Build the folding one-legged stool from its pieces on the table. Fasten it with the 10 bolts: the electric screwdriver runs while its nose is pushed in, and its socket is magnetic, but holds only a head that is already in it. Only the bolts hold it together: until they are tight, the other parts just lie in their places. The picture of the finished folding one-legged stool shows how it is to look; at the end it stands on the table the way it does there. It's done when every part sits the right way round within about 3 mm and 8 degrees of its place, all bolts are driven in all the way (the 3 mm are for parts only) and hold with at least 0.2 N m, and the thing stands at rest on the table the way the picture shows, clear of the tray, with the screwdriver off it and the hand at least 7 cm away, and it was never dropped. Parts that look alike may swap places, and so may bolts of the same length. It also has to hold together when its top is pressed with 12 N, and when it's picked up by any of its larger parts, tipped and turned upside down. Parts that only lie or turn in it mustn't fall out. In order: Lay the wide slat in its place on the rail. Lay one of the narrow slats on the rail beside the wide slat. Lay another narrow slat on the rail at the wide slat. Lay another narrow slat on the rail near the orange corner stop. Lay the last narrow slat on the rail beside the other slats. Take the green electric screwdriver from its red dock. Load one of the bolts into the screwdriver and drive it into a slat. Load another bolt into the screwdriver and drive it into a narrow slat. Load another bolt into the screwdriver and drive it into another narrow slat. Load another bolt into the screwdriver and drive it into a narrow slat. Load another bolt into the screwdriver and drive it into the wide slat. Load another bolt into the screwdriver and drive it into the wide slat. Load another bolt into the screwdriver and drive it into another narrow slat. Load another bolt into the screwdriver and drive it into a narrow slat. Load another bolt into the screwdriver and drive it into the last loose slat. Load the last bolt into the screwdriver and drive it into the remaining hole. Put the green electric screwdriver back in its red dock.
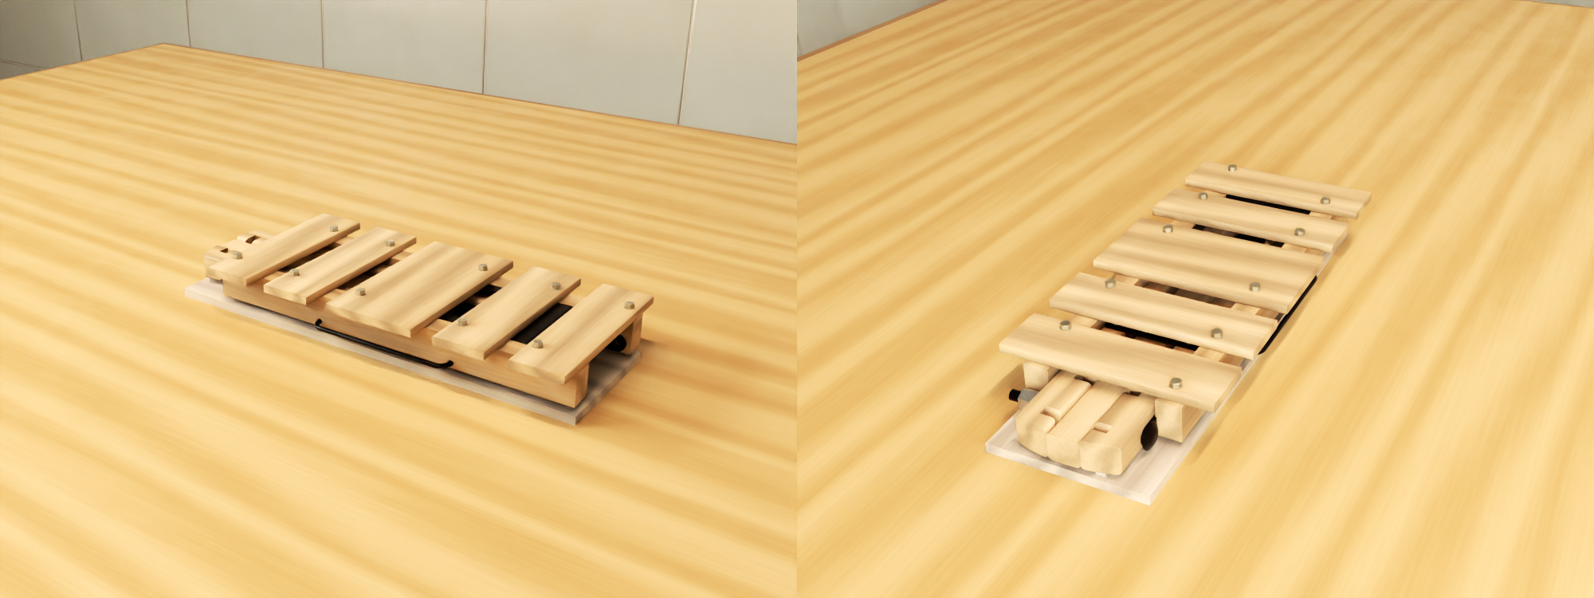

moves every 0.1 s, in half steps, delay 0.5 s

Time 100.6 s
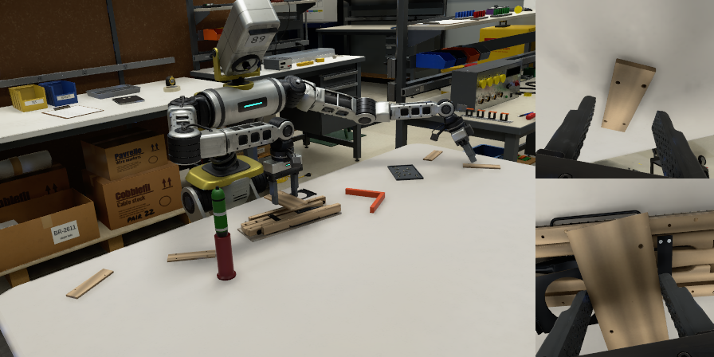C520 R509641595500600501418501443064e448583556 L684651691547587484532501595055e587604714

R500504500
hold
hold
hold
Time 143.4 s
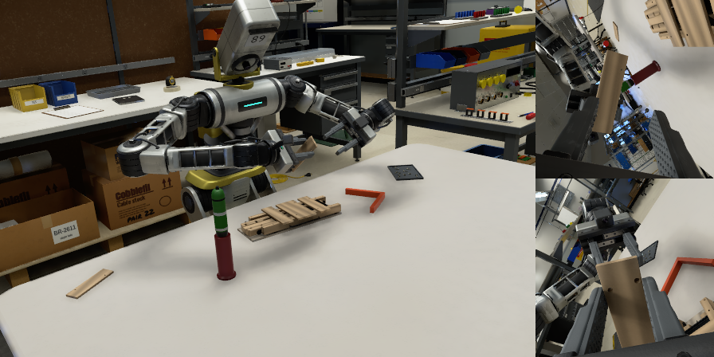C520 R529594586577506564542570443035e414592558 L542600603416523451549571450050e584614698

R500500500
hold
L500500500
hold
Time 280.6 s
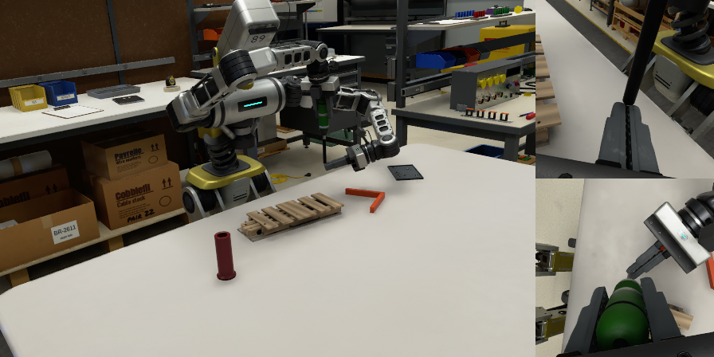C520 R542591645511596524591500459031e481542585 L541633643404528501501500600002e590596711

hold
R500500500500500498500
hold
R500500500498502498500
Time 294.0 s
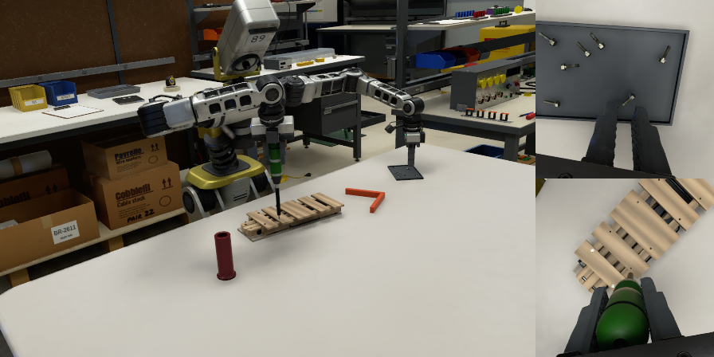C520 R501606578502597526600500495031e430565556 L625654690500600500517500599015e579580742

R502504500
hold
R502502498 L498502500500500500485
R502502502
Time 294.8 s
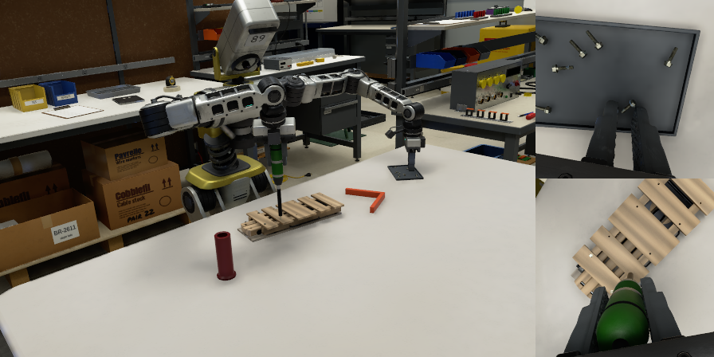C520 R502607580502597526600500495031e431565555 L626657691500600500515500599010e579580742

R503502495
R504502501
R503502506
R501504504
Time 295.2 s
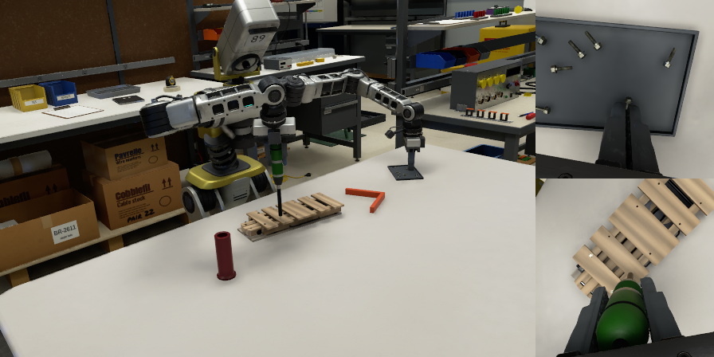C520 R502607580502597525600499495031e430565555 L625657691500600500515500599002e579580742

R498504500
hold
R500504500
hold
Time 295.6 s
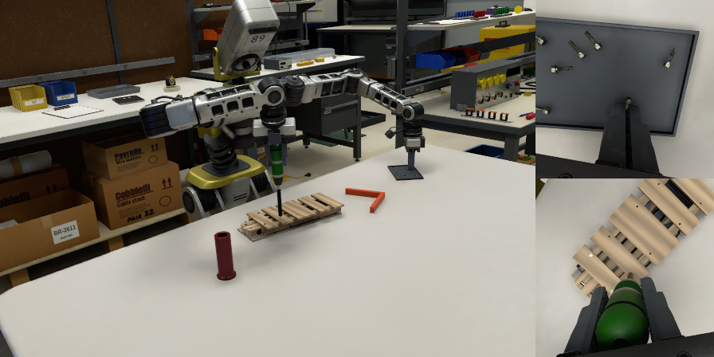C520 R502607579501597526600500494031e431565555 L625657691500600500515500599002e579580742

hold
hold
hold
hold
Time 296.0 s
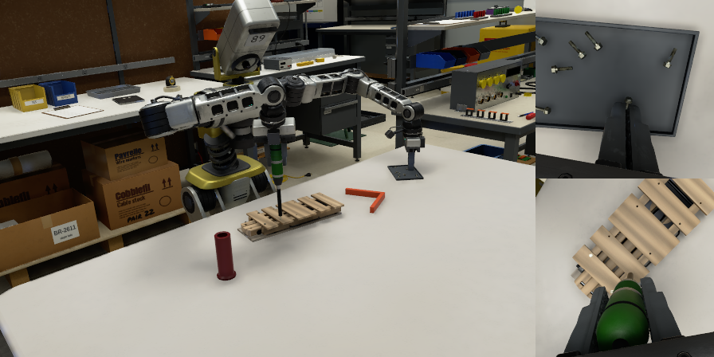C520 R502607580502597525600500495031e430565555 L625657691500600500515500599002e579580742

R498502502
hold
R497500505
hold
R498502500
R497500496
R499498496
R506498497
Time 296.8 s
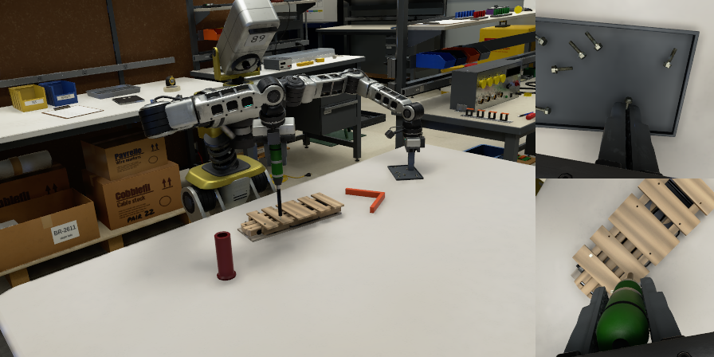C520 R502607580502597525600499495031e430565555 L625657691500600500515500599002e579580742

hold
R502500500
R498500500
hold
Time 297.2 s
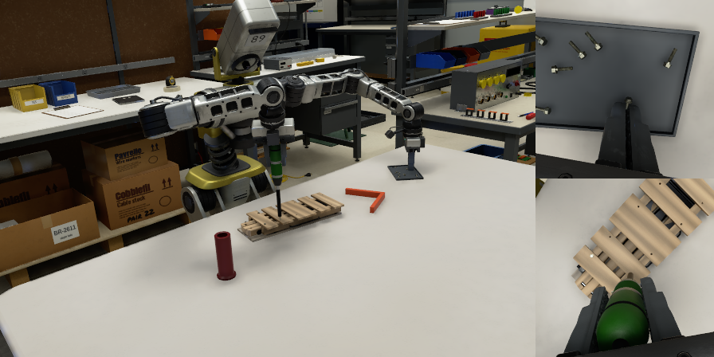C520 R501607580502597526600499494031e429566555 L625657691500600500515500599002e579580742

R500500500
hold
hold
hold
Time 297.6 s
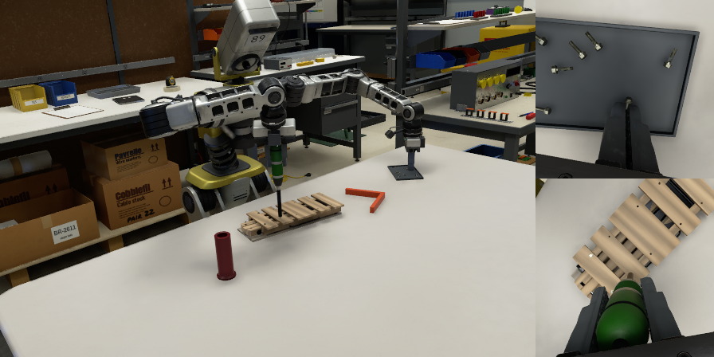C520 R502608580502597526600500495031e430566555 L625657691500600500515500599002e579580742

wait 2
L500498500
R500502500 L498482498500500502500
R500508500 L491462493501500506500
R500512500 L465456484503498516500
R500512500 L440464470502498526500
R500514500 L426478462502498534500
R500514500 L422486459503496538500
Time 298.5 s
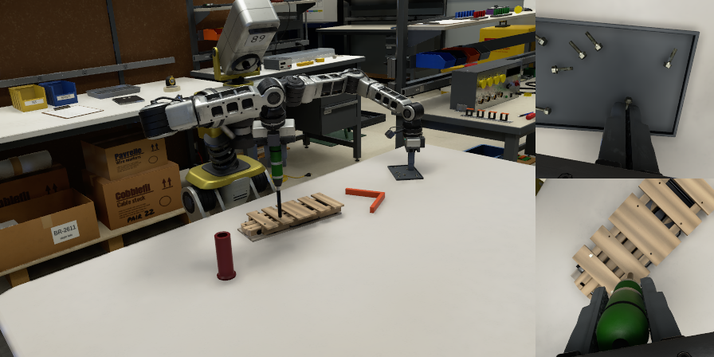C520 R502608580502597526600500495031e430566555 L625656690499600500516500599002e579580742

L420488457504496538500
R500512500 L421486455504498536500
L421486453502498536500e517504471
R500512500 L419486451503496538500
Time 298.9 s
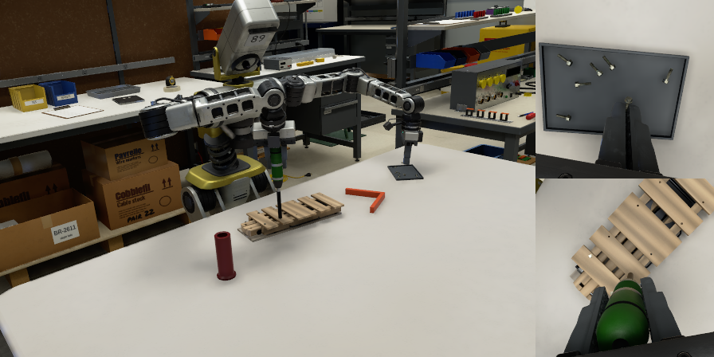C520 R502610580502597526600500495031e430567555 L616649686486599501515501599002e580580740

L419486453503496538500
R500512500 L422488457503496538500
L423486456502496536500
R500512500 L423484456504496536500
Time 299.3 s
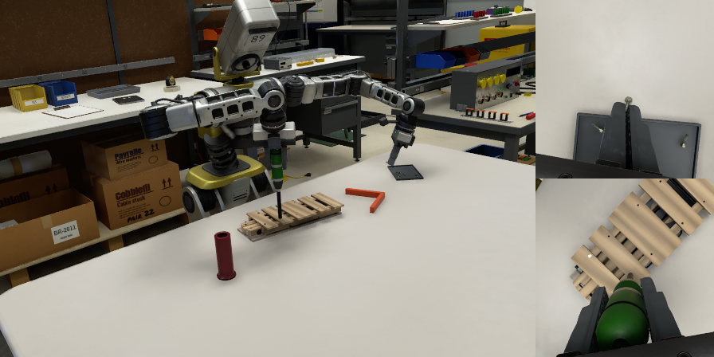C520 R502610580502597526600500495031e430567555 L599646677460592503512502599002e584582734

L423484456504496536500e511512468
L426484458503496538500
L425482456502496536500
R500512500 L425482456502496536500
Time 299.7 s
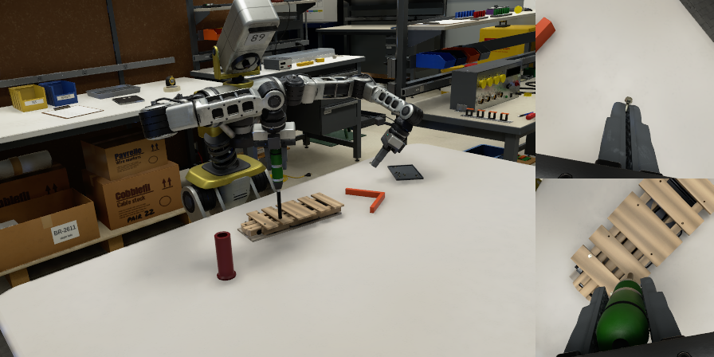C520 R502610580502597526600500495031e430566555 L580643666434575503508503600002e586585728

L425480454502496536500
R500512500 L427482456502496536500e506524464
L432484459502498534500
R500512500 L439484464503496532500
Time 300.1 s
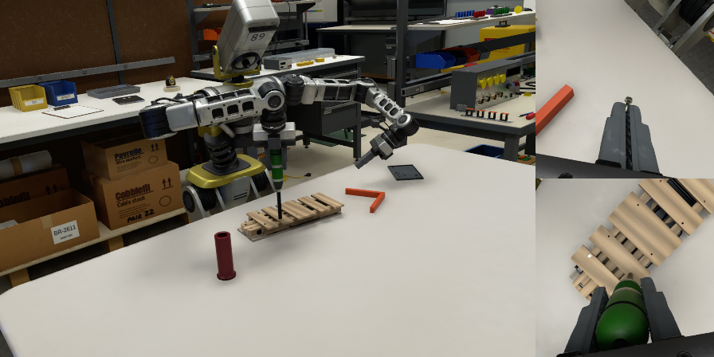C520 R502610580502597525600500495031e430566555 L564639657417555503505502600002e588589721

L453488474502496524500
R500512500 L470492481501498516500
L486496488
R498512500
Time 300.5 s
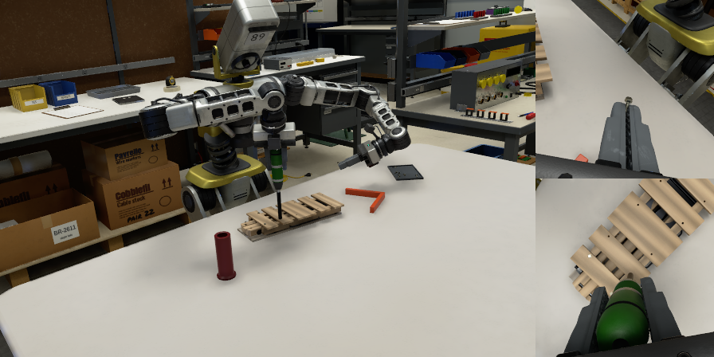C520 R502610580502597525600500495031e430567555 L550636649406534502503501600002e589594714

R498512500
hold
R500512500
hold
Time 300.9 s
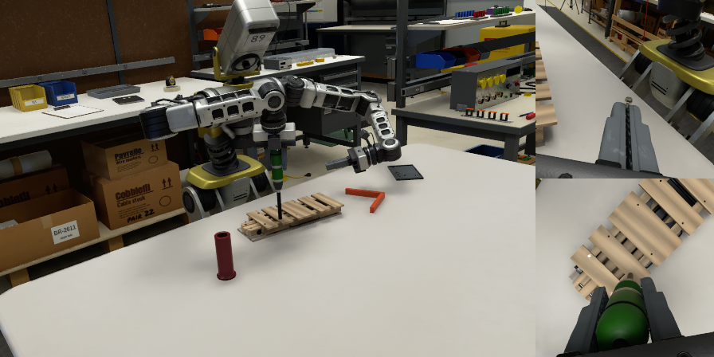C520 R502611580502597526600500495031e430567555 L541633643402519501501500600002e589598710

R500512500
hold
R500512500
hold
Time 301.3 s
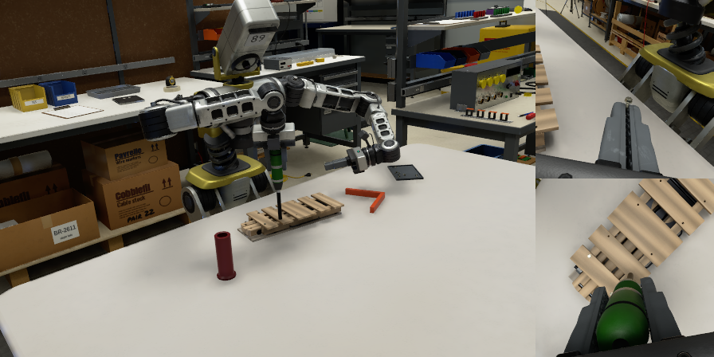C520 R502611580502597525600499495031e430567555 L541633643402519501501500600002e589598710

R500512500
hold
R500512500
hold
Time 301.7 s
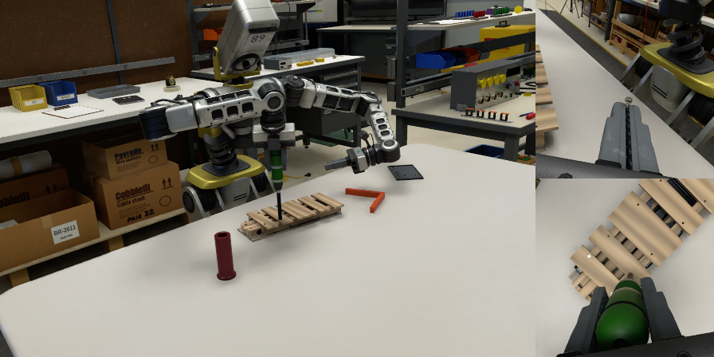C520 R502611580502597526600499495031e430567555 L541633643402519501501500600002e589598710

R500512500
hold
R500512500
hold
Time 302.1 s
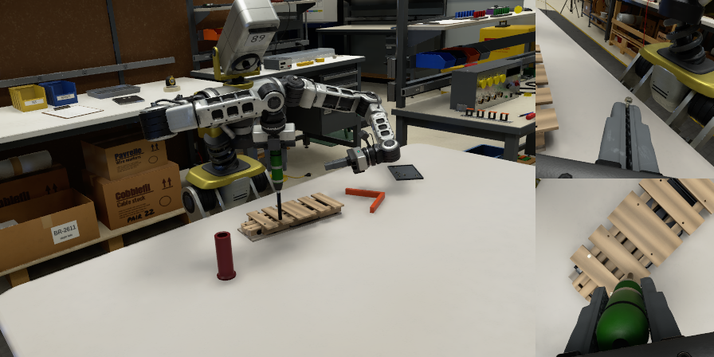C520 R502611580502597526600500495031e430567555 L541633643402519501501500600002e589598710

hold
hold
hold
hold
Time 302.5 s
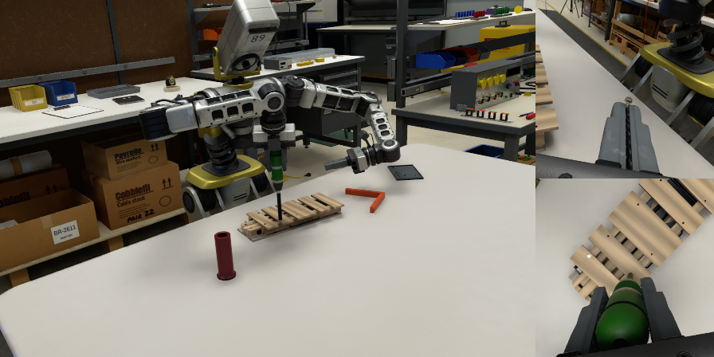C520 R502611580501597525600500496031e430567555 L541633643402519501501500600002e589598710

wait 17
R500510500
R498500500
R498494500500498500500
R498494500500494500500e500490502
R500490500500492500500
R500472500
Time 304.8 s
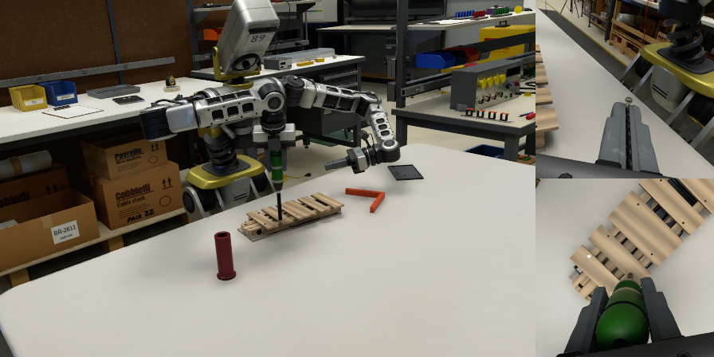C520 R502611580502597525600500495031e430567555 L541633643402519501501500600002e589598710

R502458502
R506458511
R517464528
R532470553
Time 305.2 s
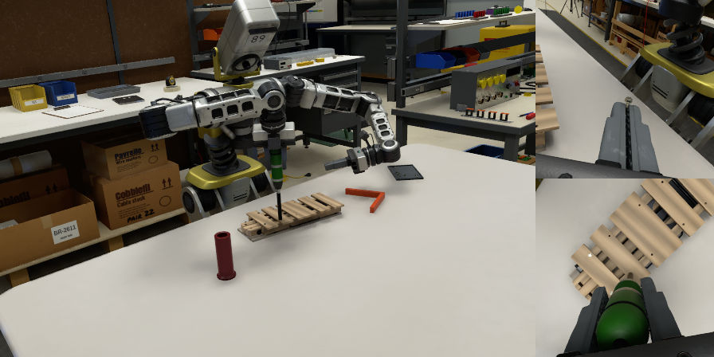C520 R502609580501597526600499499031e430566555 L541633643402519501501500600002e589598711

R543474574500502500500
R551476585e567470515
R551476587
R553476586500502500500
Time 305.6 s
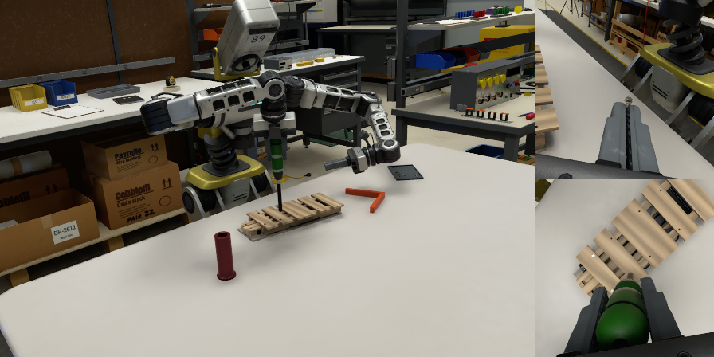C520 R503602582501597526600499499031e433562556 L541633643402519501501500600002e589598711

R554476588
R553476586e574470538
R551478585500502498500
R547478585
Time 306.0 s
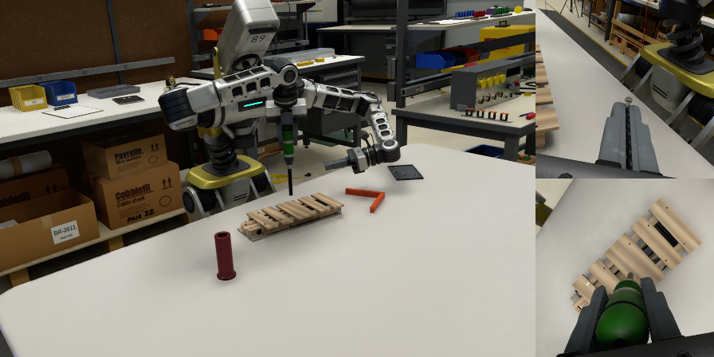C520 R513596599501597525600500498031e447556559 L541633643402519501501500600002e589598710

R545478586502502500500
R549476585
R550476581e560476565
R547482575500502498500
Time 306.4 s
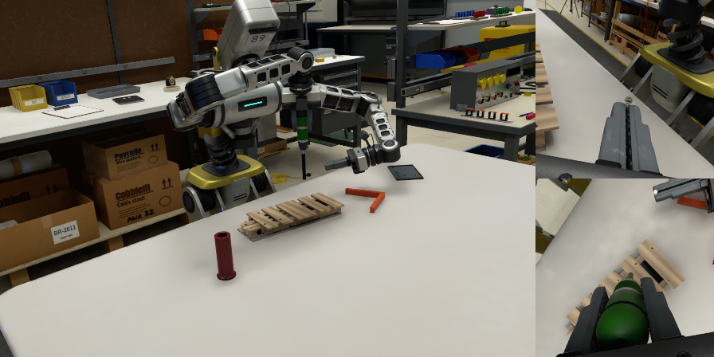C520 R525592618501597525600500496031e463550567 L541633643402519501501500600002e589598710

R539492564
R527510540
R514520520
R503518506
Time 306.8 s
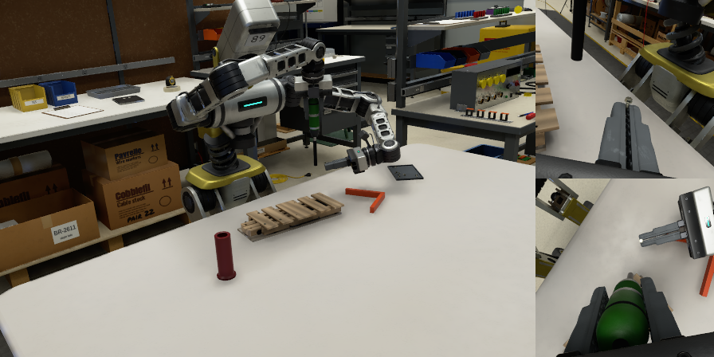C520 R536587638501597526600500496031e477546579 L541633643402519501501500600002e589598710

R498510500
R500504498
R500502498
R500502500
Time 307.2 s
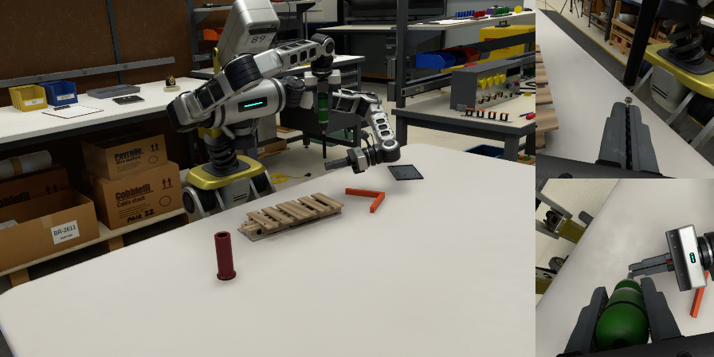C520 R541588645502597526600499495031e484545587 L541633643402519501501500600002e589598711

R500504500
hold
R498502500
hold
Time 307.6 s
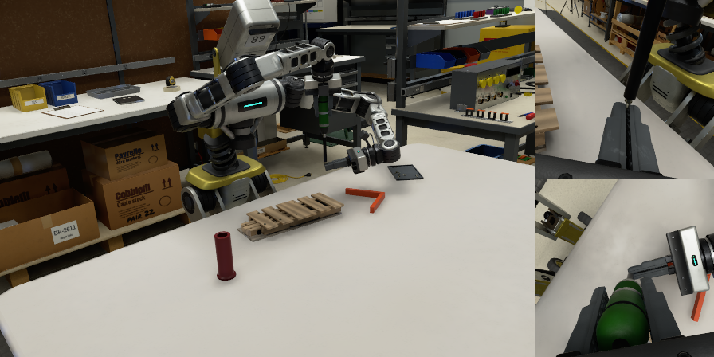C520 R541590646502597526600499495031e484546586 L541633643402519501501500600002e589598711

L500498500500500502500
hold
hold
hold
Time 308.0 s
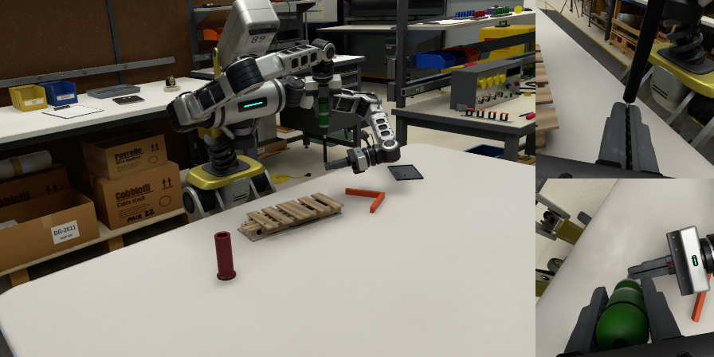C520 R541591646502597526600499495031e484546586 L541633643402519501501500600002e589598711

hold
hold
hold
hold
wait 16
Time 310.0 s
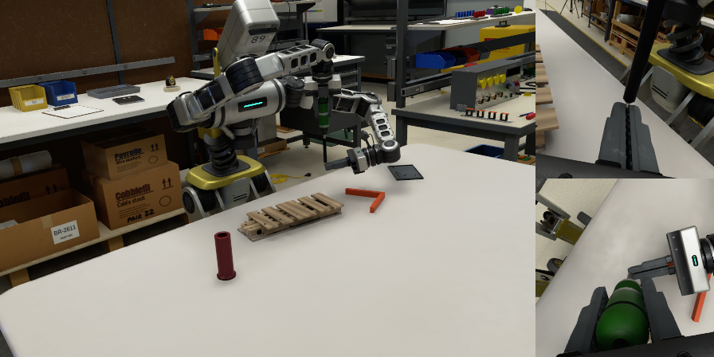C520 R541591646502597526600499495031e484546586 L541633643402519501501500600002e589598711

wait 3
R500500498500504502500
R500500500500518502500
R502500500500532500500
R504498499498538500500
R508498499498540500500
R508500499500540500500
R506500499500540498500
R506500499500538498500
R506498499500538498500e487472508
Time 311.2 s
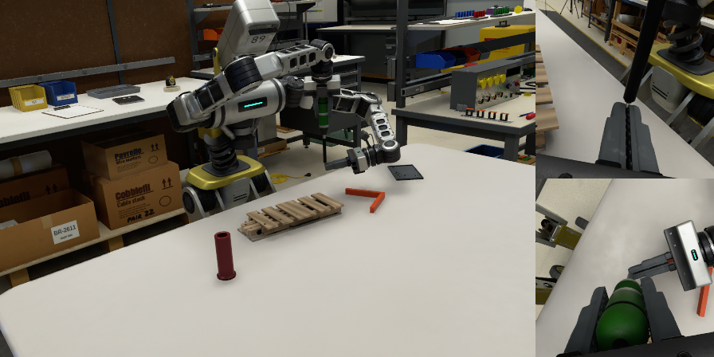C520 R541591645506597525598499479031e483544586 L541633643402519501501500600002e589598711

R504498497500540498500
R504500497500540498500
R504500497500538498500
R504500497500538498500
